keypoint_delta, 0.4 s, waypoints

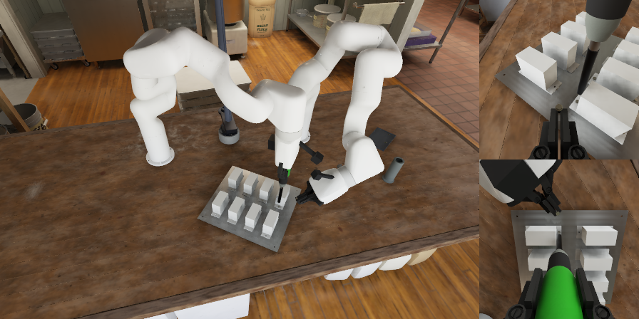R 148 642 589, 5 100 -2, -42 0 -91, 34. L 227 778 573, -84 50 -19, -22 -1 98, 2. Camera 1624, 0 71 70, 100 0 0

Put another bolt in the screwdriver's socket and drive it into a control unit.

R500496500487500469515500530 L500500500501500496499500504
